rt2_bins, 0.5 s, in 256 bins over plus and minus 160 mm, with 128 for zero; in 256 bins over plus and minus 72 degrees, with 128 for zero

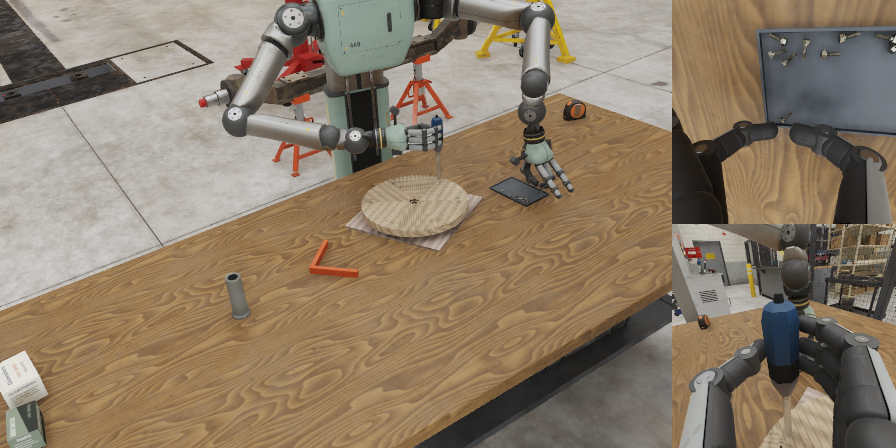R 474 69 969, 25 97 0, 97 -25 3, 25, tips 0 -23 145, 23 20 147, 0 19 146, -23 19 146. L 604 336 786, 14 8 -99, -96 -22 -15, 10, tips 0 14 129, 23 -102 129, 0 -13 131, -23 -102 129. Base. Camera 2112 -591 1801, -83 17 -53, 27 96 -11

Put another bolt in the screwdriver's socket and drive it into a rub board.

0 128 127 133 128 128 128 235 128 128 128 128 128 128 128 128 128 128 128 128 128 128 128 128 128 128 235 128 128 128 128 128 128 128 128 128 128 128 128 128 128 128
